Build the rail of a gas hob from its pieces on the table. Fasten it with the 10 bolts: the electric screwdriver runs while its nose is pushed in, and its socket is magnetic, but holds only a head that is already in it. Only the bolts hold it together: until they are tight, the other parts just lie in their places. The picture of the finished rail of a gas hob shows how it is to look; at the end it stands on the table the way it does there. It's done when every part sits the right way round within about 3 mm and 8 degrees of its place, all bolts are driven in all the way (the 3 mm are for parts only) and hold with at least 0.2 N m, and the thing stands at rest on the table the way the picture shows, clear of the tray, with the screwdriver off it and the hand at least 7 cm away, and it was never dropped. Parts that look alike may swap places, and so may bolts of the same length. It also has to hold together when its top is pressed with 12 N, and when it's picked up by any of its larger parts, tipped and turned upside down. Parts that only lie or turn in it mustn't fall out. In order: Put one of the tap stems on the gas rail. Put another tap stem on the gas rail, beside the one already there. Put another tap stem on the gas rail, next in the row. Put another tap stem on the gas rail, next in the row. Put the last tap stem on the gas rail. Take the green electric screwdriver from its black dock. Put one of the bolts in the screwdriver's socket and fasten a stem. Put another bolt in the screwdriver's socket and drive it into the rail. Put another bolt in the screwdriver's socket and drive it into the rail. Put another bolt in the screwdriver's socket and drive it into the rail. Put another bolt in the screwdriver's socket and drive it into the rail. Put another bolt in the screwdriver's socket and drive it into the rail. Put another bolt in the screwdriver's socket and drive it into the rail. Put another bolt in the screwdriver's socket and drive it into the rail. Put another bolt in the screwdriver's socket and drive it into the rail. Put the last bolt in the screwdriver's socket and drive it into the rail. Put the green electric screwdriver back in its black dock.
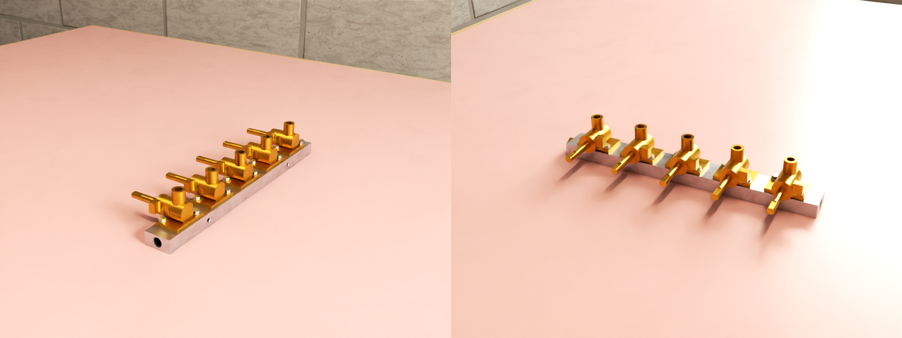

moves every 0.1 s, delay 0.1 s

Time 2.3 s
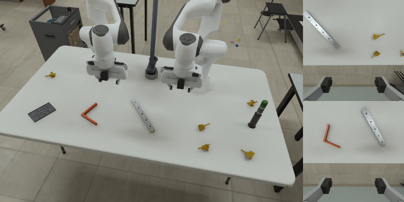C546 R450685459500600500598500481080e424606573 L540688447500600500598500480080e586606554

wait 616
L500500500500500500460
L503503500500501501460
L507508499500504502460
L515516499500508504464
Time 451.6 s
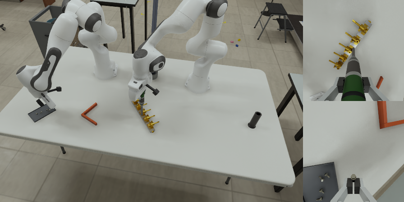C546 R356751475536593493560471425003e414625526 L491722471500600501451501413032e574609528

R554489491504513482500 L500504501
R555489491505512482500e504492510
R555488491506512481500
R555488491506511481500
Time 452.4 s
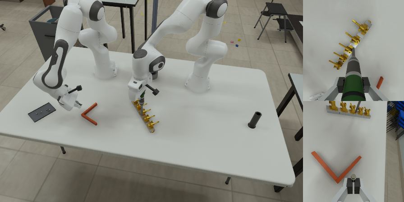C546 R401741468575565485511466407003e415618535 L491723471500600501451501413032e574609527

R555489492509508481500
R555488492509507481500
R554488492510506480500
R552489492510505481500
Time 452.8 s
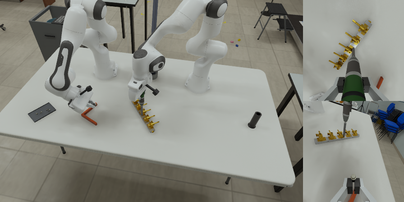C546 R424737464588545482491479403003e418619535 L491723471500600501451501413032e574609527

R547490492509505483500e511506492
R539492493507504485500
R527495495505502489500 L500504500
R515497497503501494500
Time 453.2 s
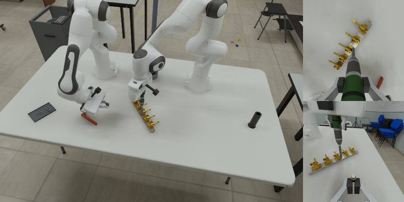C546 R444732461595524481481496402003e422621532 L491723471500600501451501413032e574609527

R506499499
L501504501
R500500500
hold
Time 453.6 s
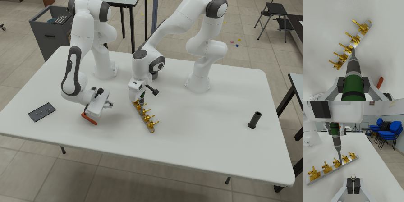C546 R448732460596520481480499402003e423621531 L491723471500600501451501413032e574609527

hold
hold
L500504500
hold
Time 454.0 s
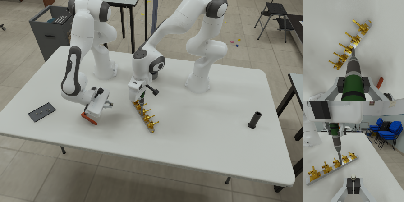C546 R448732460596520481480499402003e423621531 L491723471500600500451501413032e574609527

hold
hold
hold
hold
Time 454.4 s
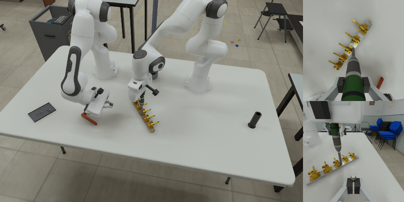C546 R448732460596520481480499402003e423621531 L491723471501600501451501413032e574609527

hold
hold
hold
hold
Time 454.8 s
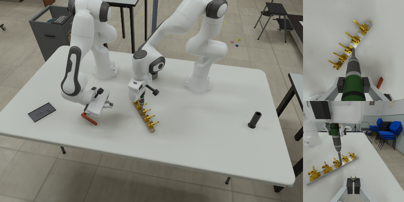C546 R448732460596520481480499402003e423621531 L491723471500600501451501413032e574609527

hold
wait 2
L501502501
L501499501
L501496501
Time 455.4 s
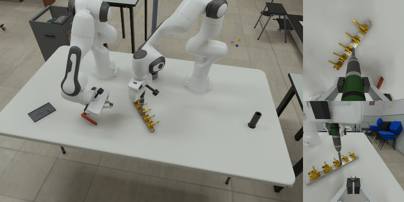C546 R448732460596520481480499402003e423621531 L491723471500600500451501413032e574609527

L500492500
L499487500
L499483500
L500482500
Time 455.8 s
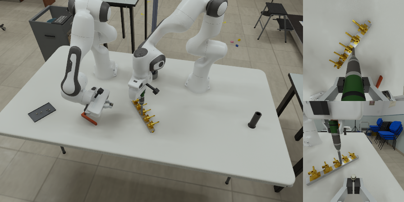C546 R448732460596520481480499402003e423621531 L491720471500600500451500413032e575609529

L501482500
L500484499
L500486500
L500488500
